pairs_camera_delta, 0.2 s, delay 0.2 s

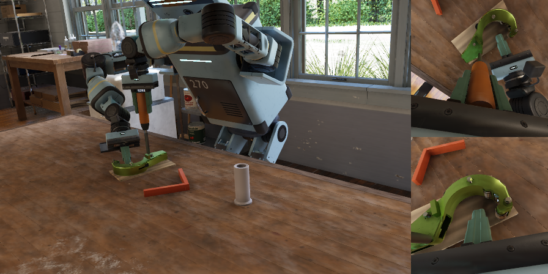R -262 89 1401, 28 81 -52, -95 15 -27, 0. L -209 -92 1396, 8 95 29, -96 -1 28, 32. Base. Camera 1264, -7 -95 -30

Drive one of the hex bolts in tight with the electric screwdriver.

R: position x=+0 y=+7 z=+3 rotation rx=+0.9 ry=+0.1 rz=+0.1 | L: position x=+1 y=+6 z=+0 rotation rx=-0.1 ry=+0.0 rz=+0.0 grip=-32
